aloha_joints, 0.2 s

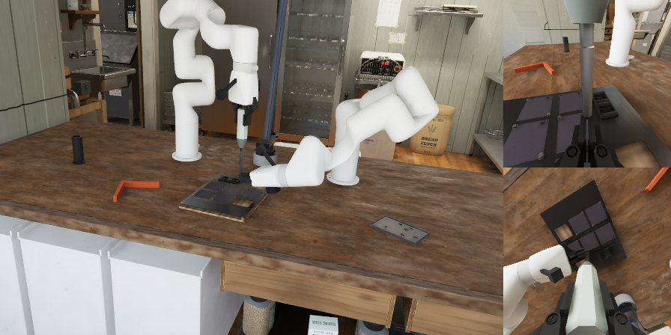R joints 45 -9 4 119 1 70 81, 343 -6 275, 0 1 -100, -55 -84 -1, 34. L joints 128 -60 -113 142 39 29 -138, 350 18 66, -29 -91 -30, -95 31 0, 2. Camera 1652 373 604, -91 -24 -35, -27 96 5
[2.240, -1.041, -1.973, 2.485, 0.683, 0.508, -2.404, 0.02, 0.778, -0.163, 0.068, 2.083, 0.013, 1.216, 1.419, 0.38]

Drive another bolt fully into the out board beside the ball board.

[2.239, -1.041, -1.972, 2.486, 0.684, 0.507, -2.404, 0.00, 0.778, -0.165, 0.066, 2.083, 0.020, 1.215, 1.412, 0.00]
